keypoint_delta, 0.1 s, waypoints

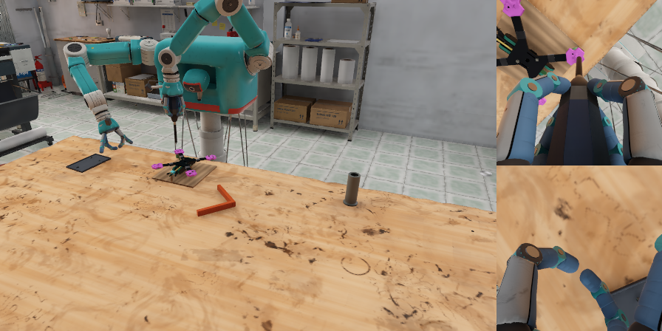R -535 573 1330, 39 88 -27, -88 44 19, 7, tips 0 -10 111, 96 0 109, 0 11 112, -92 0 112. L -292 420 1334, -3 100 3, -89 -4 45, 27, tips 0 20 122, 20 0 122, 0 -20 122, -20 0 122. Base. Camera 635, 0 44 90, 100 0 0

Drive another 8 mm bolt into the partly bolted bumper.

R492501498489505497488507517t500500499i501500500m500500500r497500497 L502519513521501489495498499t500475484i464499474m499536474r535499475 B500500500
